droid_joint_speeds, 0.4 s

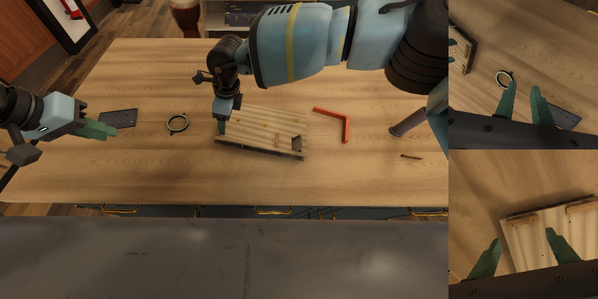R joints 135 5 -117 79 -70 67 -10, 544 3 81, 1 2 -100, 97 -23 1, 70. L joints 98 81 -59 135 90 -72 63, 424 290 173, 32 -31 -89, -12 92 -37, 24. Torso joints 354. Base. Camera 200 1 479, 51 1 -86, 1 -100 0

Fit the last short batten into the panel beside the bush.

[0.35, 0.67, -0.11, 0.94, -0.24, -0.32, 0.25, 0.36, 0.01, 0.01, 0.01, 0.00, 0.01, 0.00, -0.01, 0.78, -0.004, 0.000, 0.000, 0.000]
